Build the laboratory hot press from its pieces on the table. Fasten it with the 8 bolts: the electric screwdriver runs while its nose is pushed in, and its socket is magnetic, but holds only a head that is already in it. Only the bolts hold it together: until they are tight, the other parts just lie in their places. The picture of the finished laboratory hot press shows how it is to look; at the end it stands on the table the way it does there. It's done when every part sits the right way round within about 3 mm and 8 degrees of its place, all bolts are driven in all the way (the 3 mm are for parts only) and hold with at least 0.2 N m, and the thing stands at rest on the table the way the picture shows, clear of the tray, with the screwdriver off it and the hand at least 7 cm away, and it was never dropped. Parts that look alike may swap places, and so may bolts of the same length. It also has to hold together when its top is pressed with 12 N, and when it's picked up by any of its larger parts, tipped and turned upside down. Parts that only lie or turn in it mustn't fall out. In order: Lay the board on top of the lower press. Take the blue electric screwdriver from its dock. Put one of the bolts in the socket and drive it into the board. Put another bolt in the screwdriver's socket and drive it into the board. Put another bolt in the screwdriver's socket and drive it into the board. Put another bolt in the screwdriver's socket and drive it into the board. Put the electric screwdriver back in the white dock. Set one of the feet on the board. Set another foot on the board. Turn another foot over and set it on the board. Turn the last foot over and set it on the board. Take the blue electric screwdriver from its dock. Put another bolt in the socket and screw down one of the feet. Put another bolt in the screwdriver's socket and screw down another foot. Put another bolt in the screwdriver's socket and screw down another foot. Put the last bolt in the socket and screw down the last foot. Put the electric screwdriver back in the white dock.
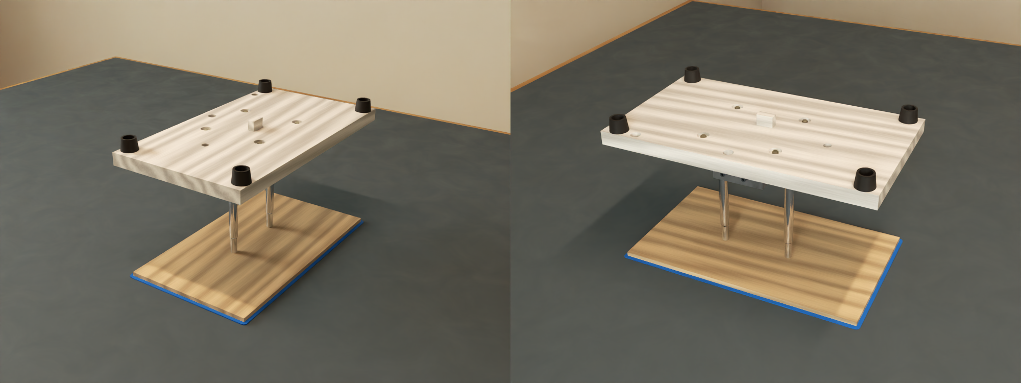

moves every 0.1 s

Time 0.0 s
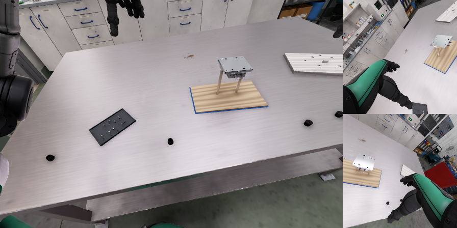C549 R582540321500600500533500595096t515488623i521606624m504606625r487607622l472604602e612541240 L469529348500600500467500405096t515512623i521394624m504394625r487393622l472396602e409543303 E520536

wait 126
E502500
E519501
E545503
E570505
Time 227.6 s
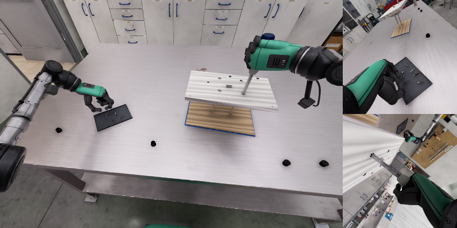C548 R562552362502510600401516500000t535564602i520538567m505537567r491533563l478531560e626545242 L427614357509598483405503469003t518466606i518439608m506457574r490459566l479461560e407571279 E506539

hold
hold
hold
hold
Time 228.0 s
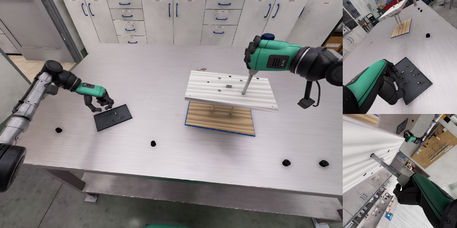C548 R562552362502510600401516500000t535564602i520538567m505537567r491533563l478531560e626545242 L427614357509598483405503469003t518466606i518439608m506457574r490459566l479461560e407571279 E506539

Rm500508492
hold
Re496522498
hold
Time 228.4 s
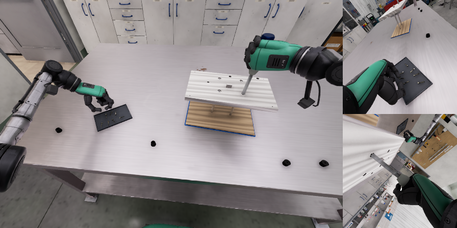C548 R561552362502509600401516500000t535564602i520538567m506536567r491533563l478531560e625547242 L427614357509598483405503469003t518466606i518439608m506457574r490459566l479461560e407571279 E506539

Rl499510488
hold
hold
R500506501m500508493
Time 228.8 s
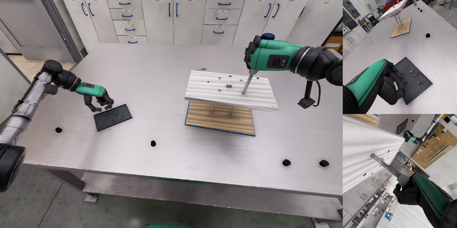C548 R561552362502509600401516500000t535564602i520538567m506536567r491533563l478531560e625549242 L427614357509598483405503469003t518466606i518439608m506457574r490459566l479461560e407571279 E506539

hold
hold
Ri500506490
R500506501
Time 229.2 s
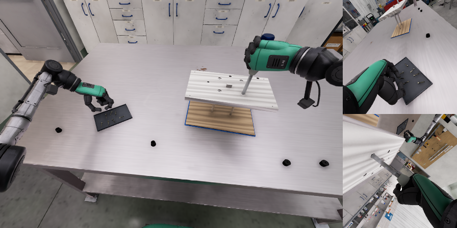C548 R561553362502510600401516500000t535564602i520538567m506536567r491533563l478531560e625550242 L427614357509598483405503469003t518466606i518439608m506457574r490459566l479461560e407571279 E506539

hold
hold
hold
R500506501
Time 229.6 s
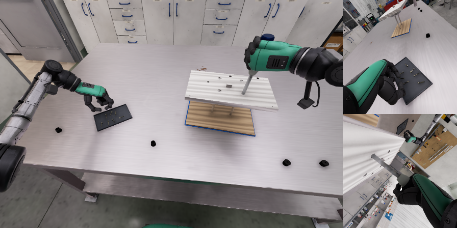C548 R561553362502509600401516500000t535564602i520538567m506536567r491533563l478531560e625550242 L427614357509598483405503469003t518466606i518439608m506457574r490459566l479461560e407571279 E506539

Rr499511491
hold
hold
R500506501
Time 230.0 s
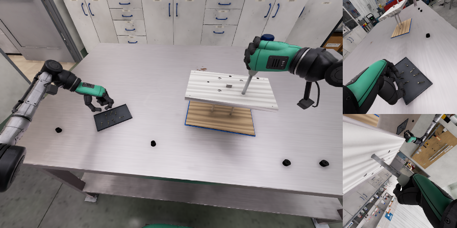C548 R561553362502510600401516500000t535564602i520538567m506536567r491533563l478531560e625550242 L427614357509598483405503469003t518466606i518439608m506457574r490459566l479461560e407571279 E506539

Ri501506490
hold
R500506501
hold
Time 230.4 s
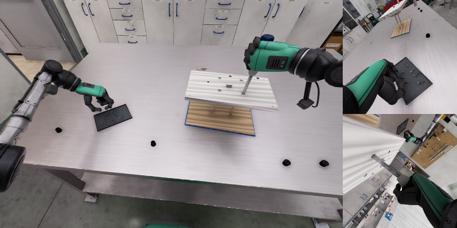C548 R561553362502509600401516500000t535564602i520538567m506536567r491533563l478531560e625550242 L427614357509598483405503469003t518466606i518439608m506457574r490459566l479461560e407571279 E506539

hold
hold
R500506501
Ri501507491
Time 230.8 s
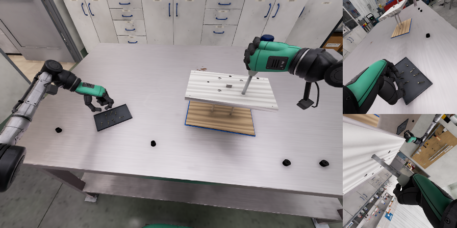C548 R561553362502509600401516500000t535564602i520538567m506536567r491533563l478531560e625550242 L427614357509598483405503469003t518466606i518439608m506457574r490459566l479461560e407571279 E506539

hold
R500506501
hold
hold
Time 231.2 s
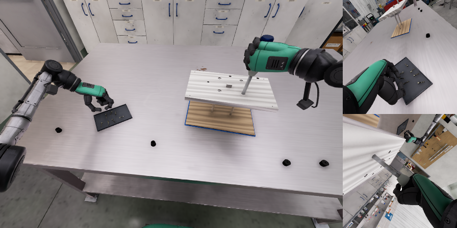C548 R561553362502510600401516500000t535564602i520538567m506536567r491533563l478531560e625550242 L427614357509598483405503469003t518466606i518439608m506457574r490459566l479461560e407571279 E506539

Rl500510487
R500506501i500506490r499510490
hold
hold
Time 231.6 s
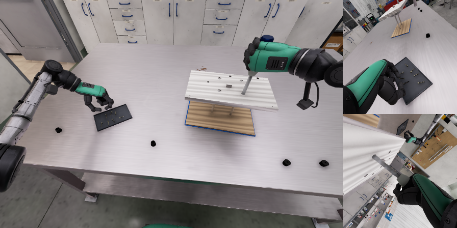C548 R561553362501509600401516500000t535564602i520538567m506537567r491533563l478531560e624550242 L427614357509598483405503469003t518466606i518439608m506457574r490459566l479461560e407571279 E506539

hold
hold
hold
hold
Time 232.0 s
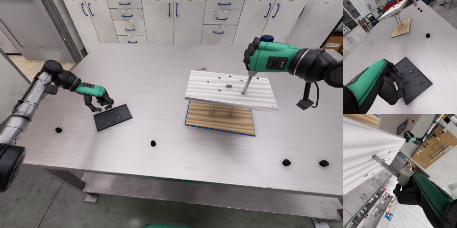C548 R561554362502510600401516500000t535564602i520538567m506536567r491533563l478531560e624550242 L427614357509598483405503469003t518466606i518439608m506457574r490459566l479461560e407571279 E506539

hold
hold
hold
Rm499508493
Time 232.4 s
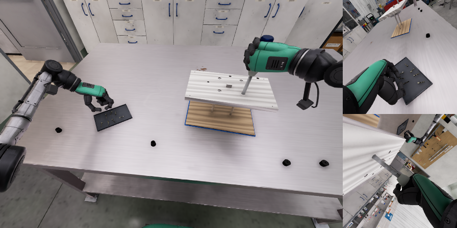C548 R561554362502510600401516500000t535564602i520538567m506536567r491533563l478531560e625550242 L427614357509598483405503469003t518466606i518439608m506457574r490459566l479461560e407571279 E506539

L499504499500501500500
L498510497501501499500
L498514496501500498500
Rm500508493 L499513497501500498500
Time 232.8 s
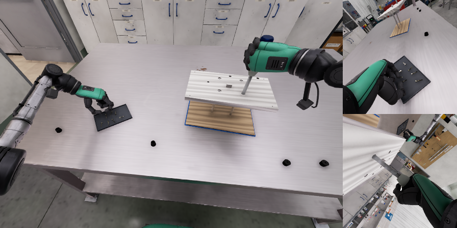C548 R561554362502510600401516500000t535564602i520538567m505536567r491533563l478531560e624550242 L426617356510598484405505469003t518466606i518439608m506457574r490459566l479461560e407572278 E506539

L500510498
L500508499500501499500
L500507500
L500506501501500499500
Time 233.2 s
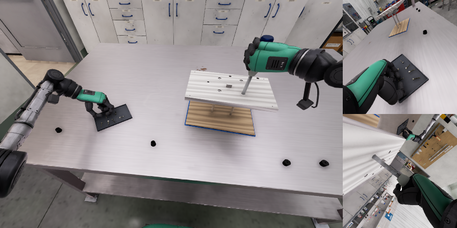C548 R561554362502510600401516500000t535564602i520538567m505536567r491533563l478531560e625550242 L426621355512598484405507470003t518466606i518439608m506457574r490459566l479461560e408573278 E506539

L500504501
hold
hold
hold
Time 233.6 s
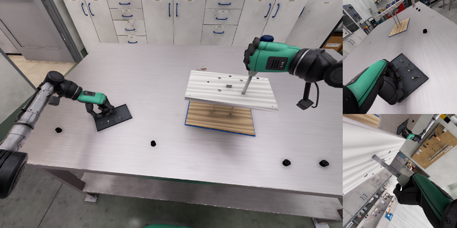C548 R561554362502510600401516500000t535564602i520538567m505536567r491533563l478531560e625550242 L426622355512598485405508470003t518466606i518439608m506457574r490459566l479461560e408574277 E506539

hold
Rm500508493
hold
hold
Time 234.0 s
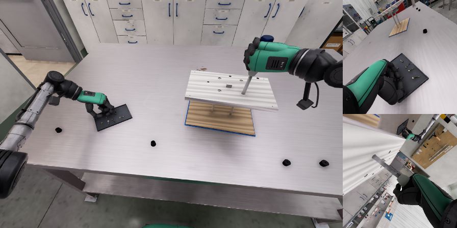C548 R561554362502510600401516500000t535564602i520538567m505536567r491533563l478531560e625550242 L426622355512598485405508470003t518466606i518439608m506457574r490459566l479461560e408574277 E506539

hold
L500502500
hold
Ri501507491 L500503501
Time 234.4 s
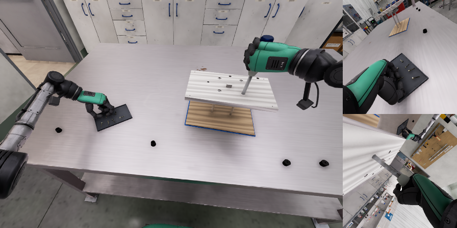C548 R561554362502509600401516500000t535564602i520538567m505536567r491533563l478531560e625550242 L426622355512598485405508470003t518466606i518439608m506457574r490459566l479461560e408574277 E506539

R500506501 Lt499501501
Lt499501501
L501502500
R500507501 Lt500498500i501503499m500500499r500500499l500500499
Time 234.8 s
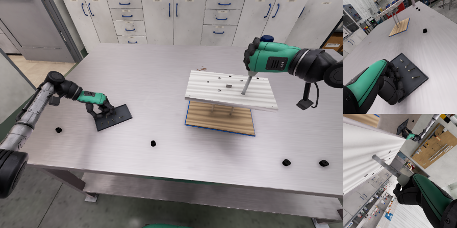C548 R562554362502509600401516500000t535564602i520538567m505537567r491533563l478531560e624550242 L426622355512598485405507470003t518466606i518439608m506457574r490459566l479461560e408574277 E506539

Rr498511491 Lt500496499i501504498m500500497r500500497l500500497
Lt500495498i501505498
Lm500500497r500500497l501500497
Lm500500497r500500497l501499498
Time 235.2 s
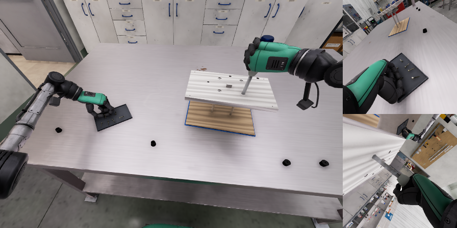C548 R562554362502510600401516500000t535564602i520538567m505537567r490533563l478531560e625550242 L426623355512598485405507470000t518462604i519444606m506457571r490459563l479461557e408574277 E506539

L500501501t500498500i500502500m500500497r500500497l501499498
Li500502500m500500497r500500497l500500498
L500502501t500498500i500502500m500500497l500500498
Rl499510488 Lt500498500i500502500m500500497r500499497l500500498
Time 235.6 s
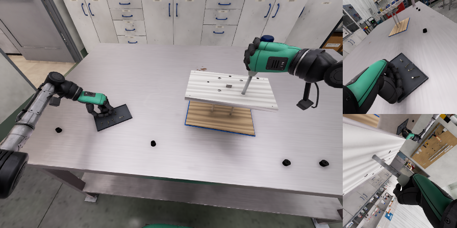C548 R562554362502509600401516500000t535564602i520538567m505537567r490533563l478531560e625550242 L426623355513598485405508470000t518460604i519446606m506457567r490460560l479460554e408574277 E506539

L500502501499500500500i500502500m500500497l500499498
Lt500497499i500503499m500499498r500499498
Rr499511491 Lt500497499l500499499
Lm500499499r499499499
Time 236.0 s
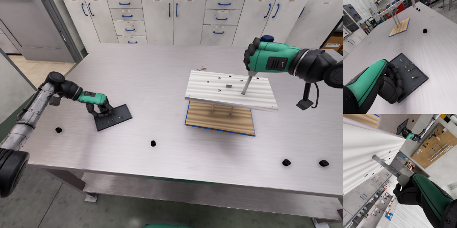C548 R562554362502509600401516500000t535564602i520538567m505537567r490533563l478531560e625550242 L426623356513598485405508470000t518460604i519446606m506456564r490458557l479459552e408573278 E506539

Lm500499499l500499499
Lr500499499
Lr500499499
Rm501508493
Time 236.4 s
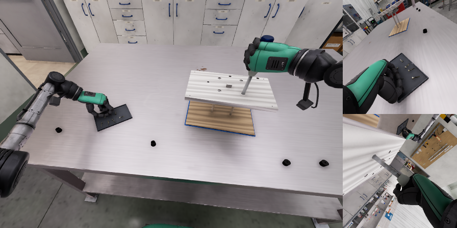C548 R562554362502509600401516500000t535564602i520538567m505537567r491533563l478531560e625550242 L426623356513598485405508470000t518460604i519446606m506455563r490457556l478458551e408573278 E506539

hold
hold
Rl500510487
Le507507500
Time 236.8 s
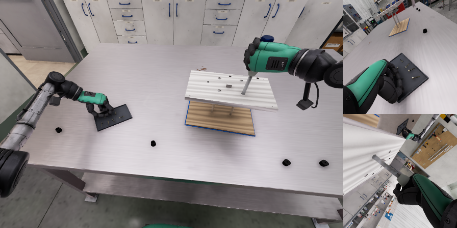C548 R562554362502509600401516500000t535564602i520538567m506537567r491533563l478531560e625550242 L426623356513598485405508470000t518460604i519446606m506455563r490457556l478458551e408573278 E506539

Ri500506490m500508493
hold
Rm499508493
hold
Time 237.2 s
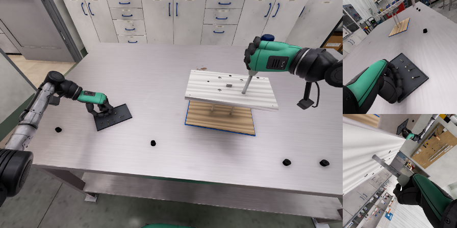C550 R559556358503509600401516502000t535564602i520538567m506537567r491533563l478531560e621553238 L424625354513598485405508471000t518460604i519446606m506455563r490457556l478458551e406578276 E506539

Rr499510490
hold
hold
hold
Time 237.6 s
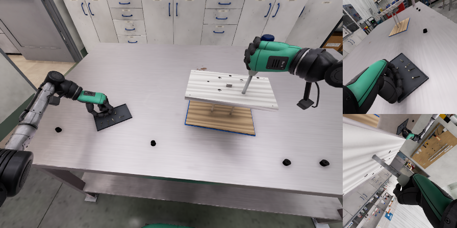C548 R562553362502509600401516500000t535564602i520538567m505536567r491533563l478531560e625550242 L426622355513598485405508470000t518460604i519446606m506455563r490457556l478458551e410575278 E506539

hold
hold
hold
Rr499511491
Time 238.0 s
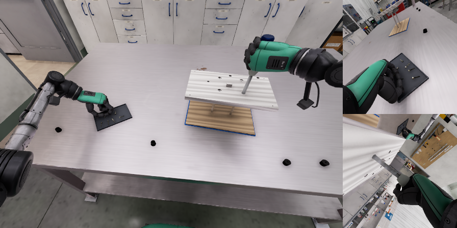C548 R562553362502509600401516500000t535564602i520538567m505536567r491533563l478531560e625550242 L426622355513598485405508470000t518460604i519446606m506455563r490457556l478458551e410575278 E506539

hold
hold
hold
hold
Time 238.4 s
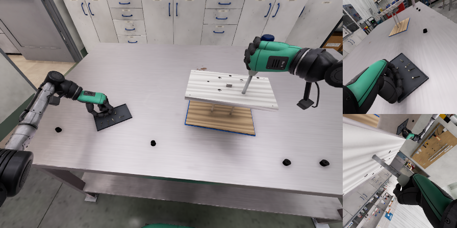C548 R562553362502509600401516500000t535564602i520538567m505536567r491533563l478531560e625550242 L426622355513598485405508470000t518460604i519446606m506455563r490457556l478458551e410575278 E506539

hold
hold
hold
Ri501506491m500508492
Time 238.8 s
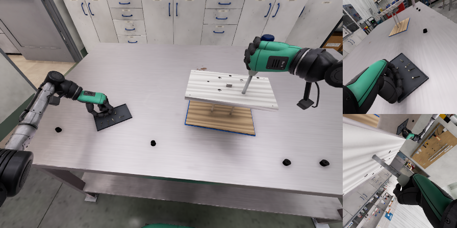C548 R562553362502509600401516500000t535564602i520538567m505536567r491533563l478531560e625550242 L426622355513598485405508470000t518460604i519446606m506455563r490457556l478458551e410575278 E506539

L500502500
L500500500
L500496500
L500492500
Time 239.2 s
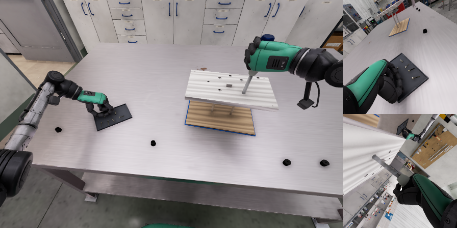C550 R559556358503509600401516501000t535564602i520538567m505536567r491533563l478531560e621553238 L424625353512598485405507471000t518460605i519446606m506455563r490457556l478458551e406578276 E506539

Rm500508493 L500491500500499500500t500497499
Rl500511488 L500493500500494500500i501504498
L500496500500488500500
L500498500500484500500
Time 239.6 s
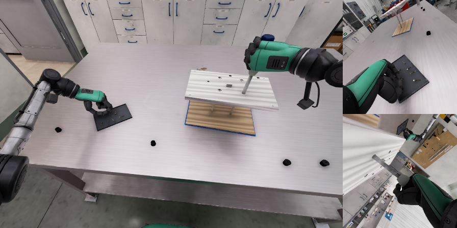C550 R559556358503509600401516501000t535564602i520538567m506536567r491533563l478531560e621552238 L424621353514598486407507463000t518459605i519446607m506455563r490457556l478458551e404579273 E506539

L500499500500482500500
L500499500500481500500t500496498
L500499500500481500500
L500499499499481500500
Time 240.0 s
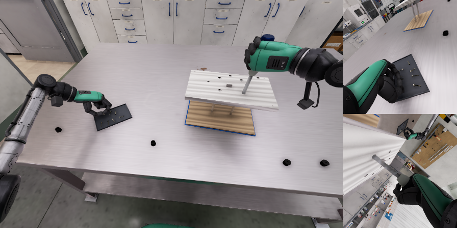C550 R559556358503509600401516501000t535564602i520538567m506536567r491533563l478531560e621553238 L424621353517598490421507439000t518459605i519446607m506455563r490457556l478458551e401584264 E506539

L500499499499481500500
L500499500500481500500
L500499500500482500500
L500500499500482500500
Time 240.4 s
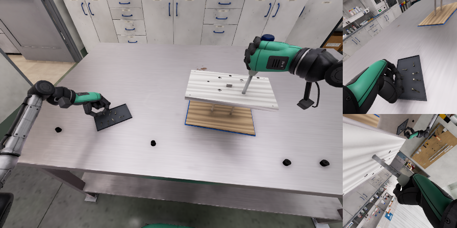C550 R559556358503509600401516501000t535564602i520538567m506536567r491533563l478531560e621553238 L423620353519598494441507420000t518459605i519446607m506455563r490457556l478458551e400588256 E506539

L500500499500481500500
Ri500507491 L500500499499481500500
L500500499499482501500
L500499500500482501500
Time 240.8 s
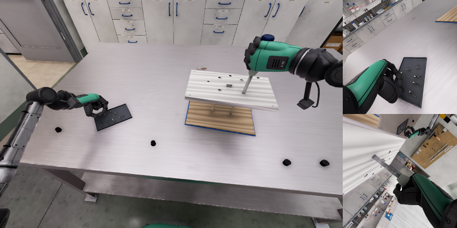C550 R559556358503509600401516501000t535564602i520538567m506536567r491533563l478531560e621553238 L423620353519598499465506406000t518459605i519446607m506455563r490457556l478458551e400591249 E506539

Rl499510487 L500500499500481500500
L500501499499481500500
L501501499499481500500
L500500499499481501500
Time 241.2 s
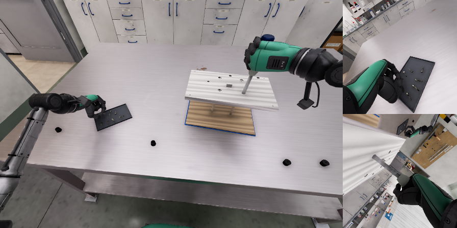C550 R559556358503509600401516501000t535564602i520538567m506536567r491533563l478531560e621553238 L423620352519598503489506401000t518459605i519446607m506455563r490457556l478458551e402594245 E506539

L500500499499482501500
R500506501 L501500499499482500500
L501500499500481500500t501496498
R500507501 L500500499500481500500
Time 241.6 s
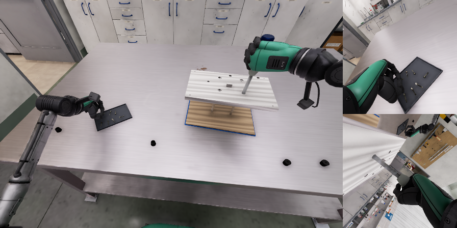C550 R559556358503510599401516501000t535564602i520538567m506536567r491533563l478531560e621552238 L423619352517598508520505402000t518459605i519446607m506455563r490457556l478458551e407597243 E506539

L500501499500481500500
R500506501 L501501499499482500500
Ri501506490 L501501500499482501500
R500507501 L501501500499481501500
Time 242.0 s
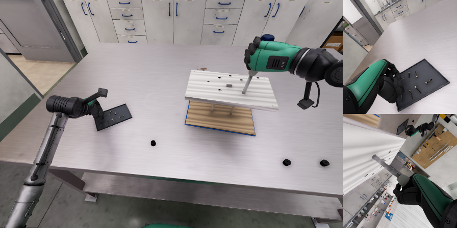C550 R559556358503510599401516501000t535564602i520538567m506536567r491533563l478531560e621553238 L423620351515598513546504411000t518459605i519446607m506455563r490457556l478458551e414601243 E506539

L501501500499481500500
L501501499499481500500
L500502500500482500500
L501502500500482500500
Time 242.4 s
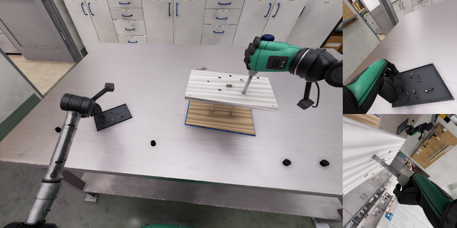C550 R559556358503509600401516502000t535564602i520538567m506536567r491533563l478531560e621553238 L422620351511598516569504427000t518459605i519446607m506455563r490457556l478458551e421603245 E506539

L501502500499481500500
L501501500499481500500
L501502500499482500500
L501501500499482500500
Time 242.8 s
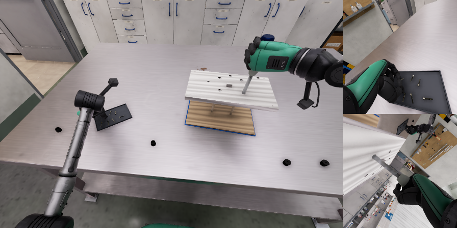C550 R559556358503510599401516502000t535564602i520538567m506536567r491533563l478531560e621553238 L423620350507598518586503449000t518459605i519446607m506455563r490457556l478458551e428604249 E506539

L500502500499481500500e509498512
L501502500500481500500i500504498e502496513
L501502500500482501500
L501502501499485500500e502495512
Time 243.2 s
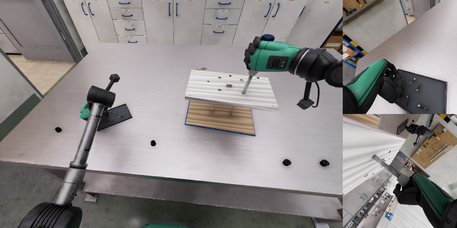C550 R559556358503509600401516502000t535564602i520538567m506536567r491533563l478531560e621553238 L422621350502598519597503474000t518459605i519446607m506455563r490457556l478458551e431603254 E506539

L501501501499488500500e496494511
L499502500499491500500
L499503500500494500500
L501505501
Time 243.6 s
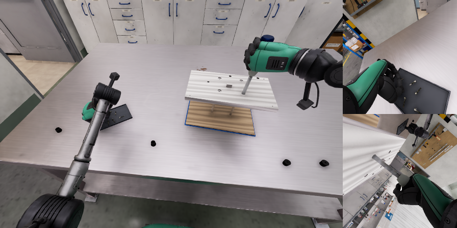C548 R562553362502510600401516500000t535564602i520538567m506536567r491533563l478531560e625550242 L425619352499598519599503490000t518459605i519446607m506455563r490457556l478458551e435598260 E506539

Ri500507491 L501507501
L500507501
L500506501i501503498
R500506501 L500504501t500498499i500501499
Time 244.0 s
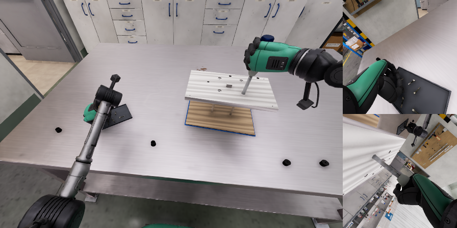C548 R562553362502510600401516500000t535564602i520538567m506536567r491533563l478531560e625550242 L425622352499598519599503490000t518459605i519446607m506455563r490457556l478458551e435599259 E506539

Lt500501500i500499500
L500501500
hold
Lt500501500i500499500
